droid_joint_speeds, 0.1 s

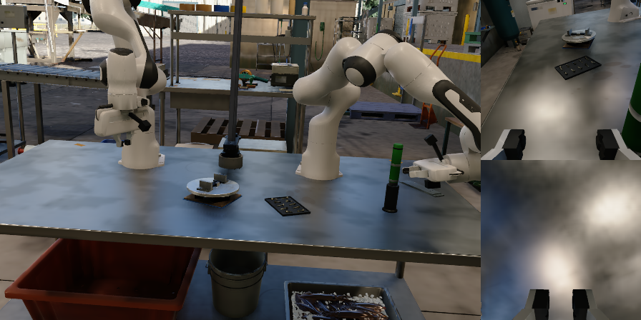R joints 65 -19 -60 153 -27 40 -32, 460 -302 951, 0 0 -100, 86 -50 0, 19. L joints -10 53 -45 99 65 129 4, 484 582 914, 0 -99 -16, -99 2 -15, 58. Camera 1883 150 1309, -96 -6 -27, -7 100 4

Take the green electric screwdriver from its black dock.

[0.00, 0.00, 0.00, 0.00, 0.00, 0.00, 0.00, 0.77, -0.29, 0.25, 0.00, -0.07, -0.29, 0.26, -0.04, 0.28]
